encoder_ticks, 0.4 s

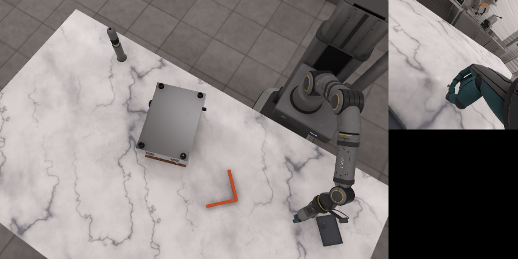R joints -33 33 -4 80 -38 52 90, 572 198 819, 7 9 -99, 79 -61 0, 0, tips 15 34 90, 16 45 91, 6 38 54. Torso joints 378. Base. Camera 842 -117 2072, -27 -17 -95, -54 84 0
1674,2429,2002,2963,1612,2637,3074,0,15,34,90,16,45,91,6,38,54,378,0,0,2048

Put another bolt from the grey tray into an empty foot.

1955,2279,1991,3092,1596,2577,3184,0,15,37,89,17,42,89,6,38,54,380,0,0,2048
